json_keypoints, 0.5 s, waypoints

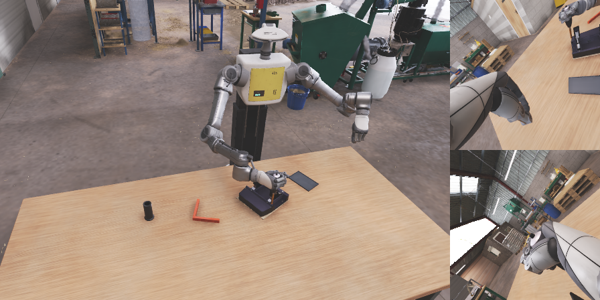R 773 -109 996, -2 100 5, 100 2 3, 0, tips 22 61 117, 21 38 77, 6 37 76, -10 33 70. L 607 344 1018, 0 0 -100, -92 40 0, 0, tips 19 -45 122, 20 -56 123, 7 -48 70, -11 -46 63. Base. Camera 1713 -692 1892, -78 22 -58, 25 97 4
{"right": {"points": [775.9, -228.8, 990.0, 763.5, -109.1, 995.7, 783.5, -108.8, 996.4], "thumb": [21.8, 60.8, 116.5], "index": [21.2, 37.8, 77.1], "middle": [5.8, 36.7, 76.1], "ring": [-9.7, 33.3, 70.0]}, "left": {"points": [607.1, 343.2, 1137.6, 597.7, 347.8, 1017.7, 616.0, 339.7, 1017.6], "thumb": [18.8, -45.5, 122.1], "index": [19.7, -55.8, 123.1], "middle": [7.2, -48.1, 70.5], "ring": [-11.2, -45.6, 62.7]}, "base": [0.0, 0.0, 0.000]}

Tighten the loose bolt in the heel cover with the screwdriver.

{"right": {"points": [742.8, -245.0, 998.3, 730.3, -125.3, 1003.2, 750.3, -125.0, 1003.9], "thumb": [23.4, 68.3, 112.4], "index": [22.2, 49.8, 61.1], "middle": [5.8, 46.0, 61.9], "ring": [-11.7, 44.3, 60.0]}, "left": {"points": [606.9, 343.4, 1137.7, 597.5, 347.9, 1017.7, 615.8, 339.9, 1017.7], "thumb": [18.8, -49.2, 120.9], "index": [20.0, -51.9, 121.2], "middle": [7.2, -48.2, 70.8], "ring": [-11.2, -45.5, 62.8]}, "base": [0.0, 0.5, 0.000]}
